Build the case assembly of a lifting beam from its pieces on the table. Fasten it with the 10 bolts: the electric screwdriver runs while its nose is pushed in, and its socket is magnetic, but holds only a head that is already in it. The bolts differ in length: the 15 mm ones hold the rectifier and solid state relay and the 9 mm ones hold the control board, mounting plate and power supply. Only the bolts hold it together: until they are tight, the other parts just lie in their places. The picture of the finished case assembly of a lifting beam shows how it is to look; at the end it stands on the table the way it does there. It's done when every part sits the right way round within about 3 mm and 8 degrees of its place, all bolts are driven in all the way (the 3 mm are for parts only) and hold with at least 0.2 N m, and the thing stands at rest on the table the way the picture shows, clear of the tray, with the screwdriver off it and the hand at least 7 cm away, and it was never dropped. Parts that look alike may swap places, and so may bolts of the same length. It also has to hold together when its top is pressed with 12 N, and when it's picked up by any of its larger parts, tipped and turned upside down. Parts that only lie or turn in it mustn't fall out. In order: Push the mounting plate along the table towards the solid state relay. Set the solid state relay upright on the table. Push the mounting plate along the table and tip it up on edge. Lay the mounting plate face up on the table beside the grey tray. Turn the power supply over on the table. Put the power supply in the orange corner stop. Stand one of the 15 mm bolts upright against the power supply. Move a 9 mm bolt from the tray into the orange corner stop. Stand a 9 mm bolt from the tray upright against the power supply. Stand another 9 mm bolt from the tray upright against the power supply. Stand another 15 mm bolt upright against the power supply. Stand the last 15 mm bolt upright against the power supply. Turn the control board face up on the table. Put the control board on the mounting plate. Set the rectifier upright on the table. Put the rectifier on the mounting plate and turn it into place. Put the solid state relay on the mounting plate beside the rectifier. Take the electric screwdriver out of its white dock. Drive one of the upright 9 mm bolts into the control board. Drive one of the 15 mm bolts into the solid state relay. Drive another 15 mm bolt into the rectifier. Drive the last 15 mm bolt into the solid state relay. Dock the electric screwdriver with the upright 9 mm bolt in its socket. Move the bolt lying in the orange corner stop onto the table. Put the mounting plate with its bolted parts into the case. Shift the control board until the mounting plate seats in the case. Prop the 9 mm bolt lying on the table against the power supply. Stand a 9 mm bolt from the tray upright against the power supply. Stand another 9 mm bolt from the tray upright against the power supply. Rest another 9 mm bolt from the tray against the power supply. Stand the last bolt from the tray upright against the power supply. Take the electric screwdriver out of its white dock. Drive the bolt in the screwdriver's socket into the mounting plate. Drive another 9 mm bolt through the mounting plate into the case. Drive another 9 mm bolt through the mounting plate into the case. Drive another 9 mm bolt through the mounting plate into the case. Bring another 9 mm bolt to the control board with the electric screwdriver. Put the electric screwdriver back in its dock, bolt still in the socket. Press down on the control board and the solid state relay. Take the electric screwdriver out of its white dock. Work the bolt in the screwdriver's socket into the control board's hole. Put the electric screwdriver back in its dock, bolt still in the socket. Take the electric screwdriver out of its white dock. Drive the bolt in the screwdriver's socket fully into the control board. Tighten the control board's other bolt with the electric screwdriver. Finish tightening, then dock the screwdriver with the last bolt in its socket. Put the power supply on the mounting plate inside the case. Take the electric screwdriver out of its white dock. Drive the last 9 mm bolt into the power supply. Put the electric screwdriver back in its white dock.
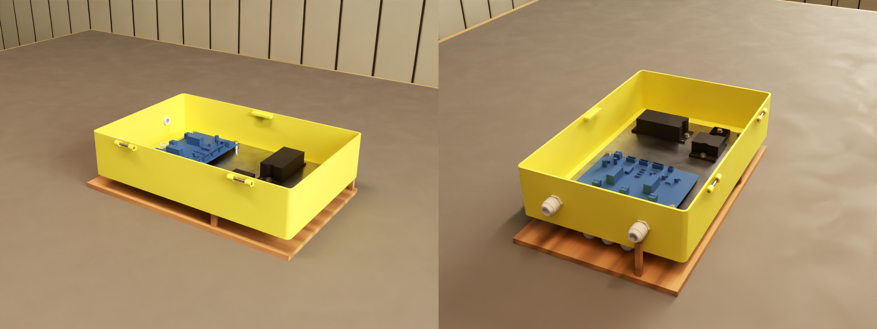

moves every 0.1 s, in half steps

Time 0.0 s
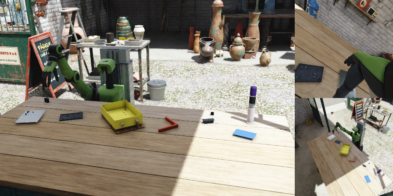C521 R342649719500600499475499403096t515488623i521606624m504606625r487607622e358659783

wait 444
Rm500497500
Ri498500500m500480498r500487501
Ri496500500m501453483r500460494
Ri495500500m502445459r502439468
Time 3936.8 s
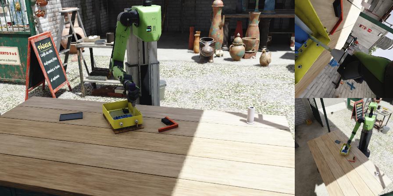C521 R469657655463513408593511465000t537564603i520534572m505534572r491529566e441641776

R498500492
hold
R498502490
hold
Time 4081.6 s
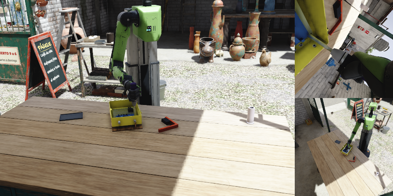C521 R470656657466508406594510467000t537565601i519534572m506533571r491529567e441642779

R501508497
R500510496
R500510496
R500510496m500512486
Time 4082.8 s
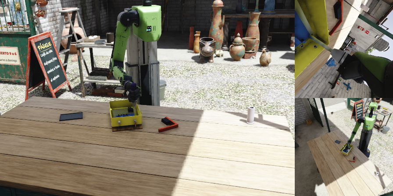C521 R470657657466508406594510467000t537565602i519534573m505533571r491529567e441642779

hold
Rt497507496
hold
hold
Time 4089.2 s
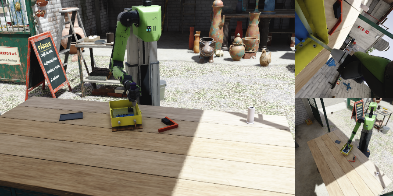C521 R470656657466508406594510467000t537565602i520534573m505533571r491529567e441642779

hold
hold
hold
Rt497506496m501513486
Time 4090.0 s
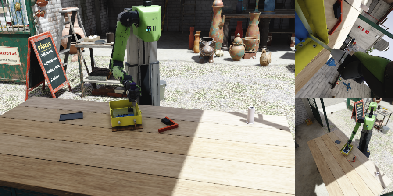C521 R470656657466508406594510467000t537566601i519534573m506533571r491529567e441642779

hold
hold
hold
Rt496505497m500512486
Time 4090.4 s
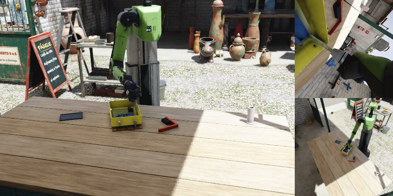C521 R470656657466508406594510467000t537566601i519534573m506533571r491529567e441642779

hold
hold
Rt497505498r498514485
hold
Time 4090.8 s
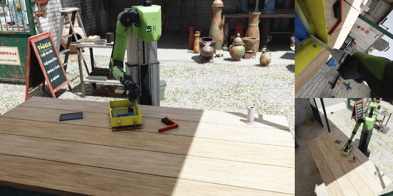C521 R470656657466508406594510467000t536565601i519534573m506533571r491529567e441642779

hold
hold
hold
hold
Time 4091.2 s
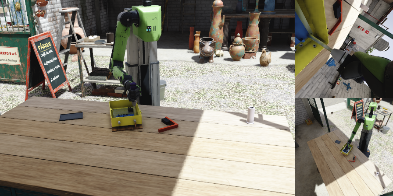C521 R470656657466508406594510467000t536565602i519534573m506533571r491529567e441642779

hold
hold
Rm499512486
hold
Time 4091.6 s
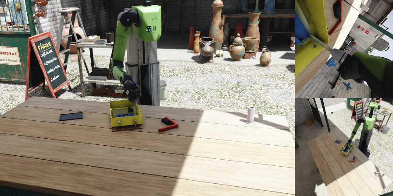C521 R470656657466508406594510467000t536565602i519534573m505533571r491529567e441642779

hold
hold
hold
Rm500512486
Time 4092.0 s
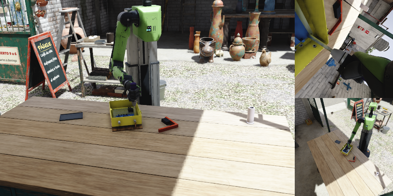C521 R470656657466508406594510467000t536565602i519534573m505533571r491529567e441642779

Rt498506496
hold
Rr499514486
Rm501512486
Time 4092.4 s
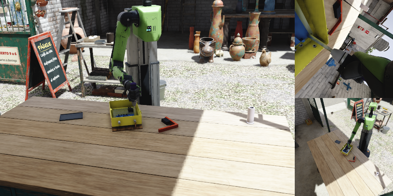C521 R470656657466508406594510467000t537565602i519534573m505533571r491529567e441642779

hold
hold
hold
hold
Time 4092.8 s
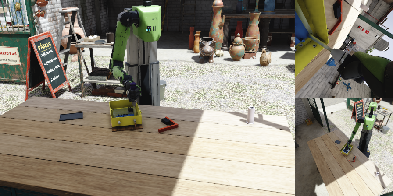C521 R470656657466508406594510467000t537565602i519534573m506533571r491530567e441642779

Rr499513485
hold
hold
hold
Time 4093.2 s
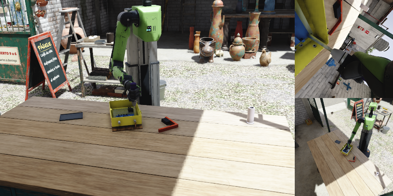C521 R470656657466508406594510467000t537565602i519534573m506533571r491530567e441642779

hold
Rt497505497
Ri503510481
Rm500512486
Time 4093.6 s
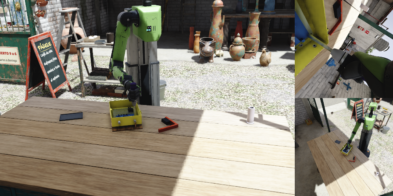C521 R470656657466508406594510467000t537565601i519534573m506533571r491530567e441642779

hold
hold
hold
hold
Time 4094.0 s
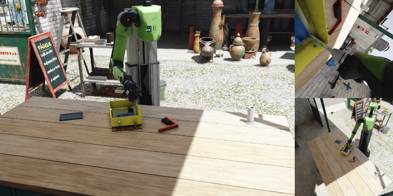C521 R470656657466508406594510467000t537565601i520534572m506533571r491530567e441642779

hold
hold
hold
hold
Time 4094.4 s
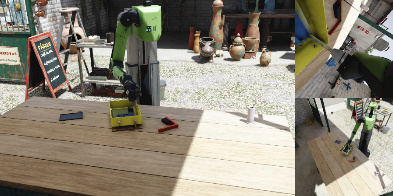C521 R470656657466508406594510467000t537565601i520534572m506533571r491530567e441642779

hold
Rm499512486
hold
hold
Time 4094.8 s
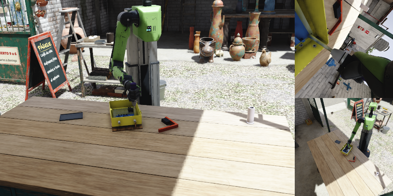C521 R470656657466508406594510467000t537565601i520534572m505533571r491530567e441642779

hold
hold
hold
Rm500512486
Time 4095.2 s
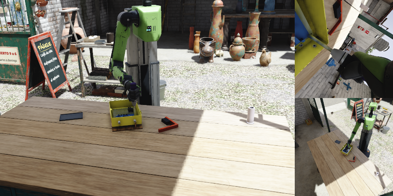C521 R470656657466508406594510467000t537565601i520534572m505533571r491530567e441642779

hold
hold
hold
hold
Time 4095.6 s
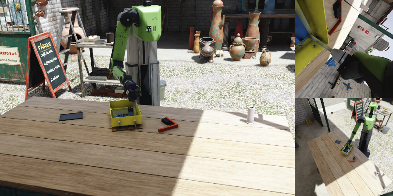C521 R470656657466508406594510467000t537565601i520534572m505533571r491530567e441642779

Rt497506497m501512486
hold
hold
Ri502511482
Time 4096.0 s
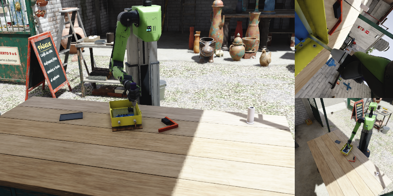C521 R470656657466508406594510467000t537565602i520534572m506533571r491530567e441642779

Rr498513484
hold
hold
hold
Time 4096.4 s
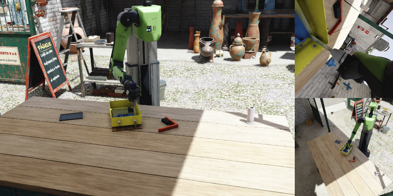C521 R470656657466508406594510467000t537565602i519534572m506533571r491529567e441642779

Rm500512486
hold
hold
hold
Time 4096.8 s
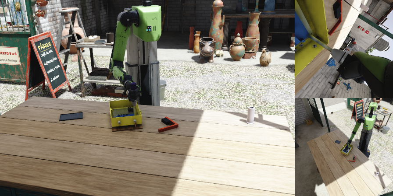C521 R470656657466508406594510467000t537565602i519534572m506533571r491529567e441642779

hold
Rr499514485
hold
hold
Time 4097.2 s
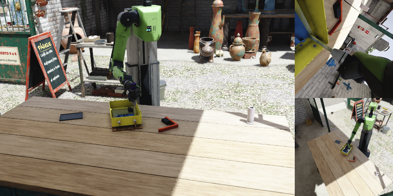C521 R470656657466508406594510467000t537565602i519534573m506533571r491529567e441642779

hold
hold
hold
hold
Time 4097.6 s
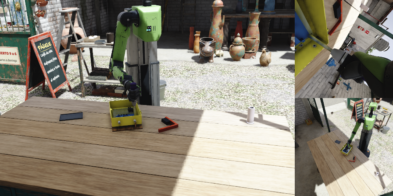C521 R470656657466508406594510467000t537565602i519534572m506533571r491529567e441642779

Rt498506497
hold
Rm499512486
hold
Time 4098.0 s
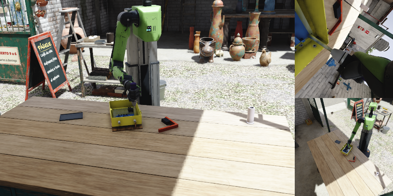C521 R470656657466508406594510467000t537565602i519534573m505533571r491529567e441642779

hold
Rt497506496
hold
Rm500512486
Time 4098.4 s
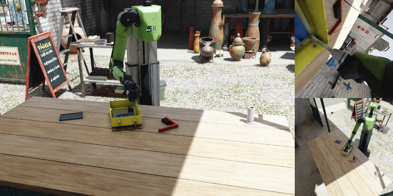C521 R470656657466508406594510467000t537565602i519534573m505533571r491529567e441642779

Ri503511482
hold
hold
hold
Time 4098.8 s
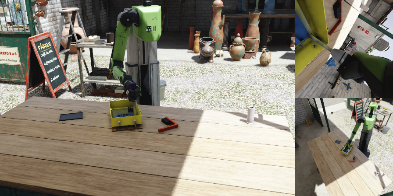C521 R470656657466508406594510467000t537565602i520534573m505533571r491529567e441642779

Rm501512486
Rr499514486
hold
hold
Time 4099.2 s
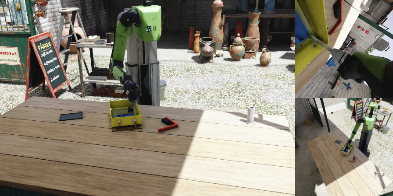C521 R470656657466508406594510467000t537565602i520534573m506533571r491530567e441642779

hold
hold
hold
hold
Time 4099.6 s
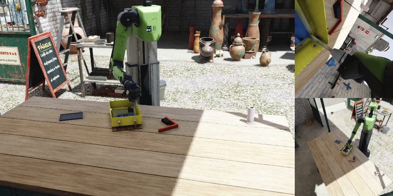C521 R470656657466508406594510467000t537565602i520534573m506533571r491530567e441642779

hold
Rm500512486r498513485
hold
hold
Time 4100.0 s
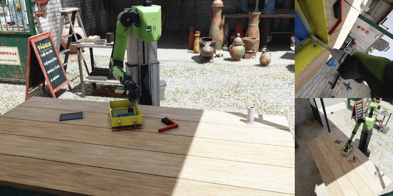C521 R470656657466508406594510467000t537565602i520534573m506533571r491530567e441642779

hold
hold
hold
hold
